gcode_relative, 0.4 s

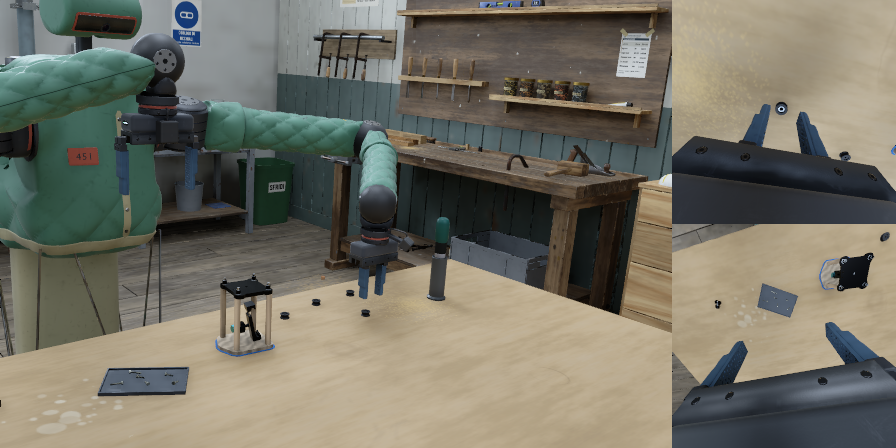R 636 -84 1118, 0 -1 -100, 0 100 -1, 110. L 630 445 825, 0 -1 -100, 0 -100 1, 38. Camera 1699 -584 1344, -74 63 -24, 64 77 5

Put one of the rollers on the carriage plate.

T1 G91 G1 X0.0 Y0.1 Z0.0
T2 G91 G1 X-3.6 Y1.0 Z-8.6
